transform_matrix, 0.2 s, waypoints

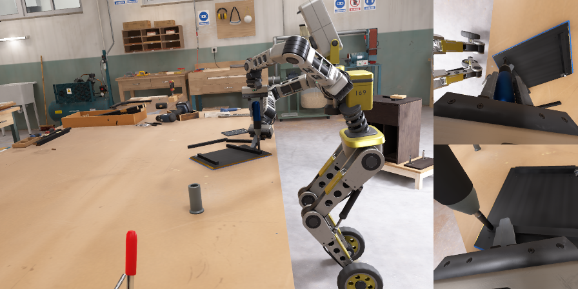R 416 139 38, 36 73 -58, 90 -44 0, 0. L 391 168 199, -1 0 -100, 100 0 -1, 34. Base. Camera 317 1846 521, 15 -95 -26, -99 -13 -8
right matrix: 0.252 0.898 0.360 0.416 0.518 -0.440 0.734 0.139 0.817 0.001 -0.576 0.038; gripper: 0.000
left matrix: -0.002 1.000 -0.014 0.391 1.000 0.002 -0.002 0.168 -0.002 -0.014 -1.000 0.199; gripper: 0.034
base: 0.000 0.000 0.000

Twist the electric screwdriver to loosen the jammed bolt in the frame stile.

right matrix: 0.279 0.893 0.354 0.417 0.547 -0.451 0.706 0.136 0.789 -0.004 -0.614 0.017
left matrix: 0.011 1.000 -0.007 0.391 1.000 -0.011 -0.009 0.163 -0.009 -0.007 -1.000 0.199; gripper: 0.000
